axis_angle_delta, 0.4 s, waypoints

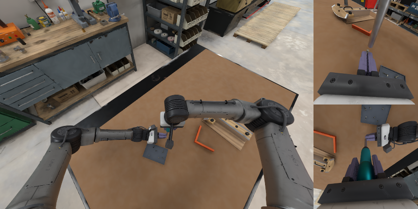R 390 -61 286, 1 1 -100, -1 100 1, 34. L 390 -46 76, 0 -96 -27, -100 0 0, 2. Base. Head 0 60. Camera 227 0 767, 50 0 -87, 0 -100 0

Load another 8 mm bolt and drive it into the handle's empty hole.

right position: 0.0 0.0 -0.2; rotation: -0.93 0.31 0.21 0.7; gripper: 0.0
left position: 0.1 0.1 0.0; gripper: 0.0
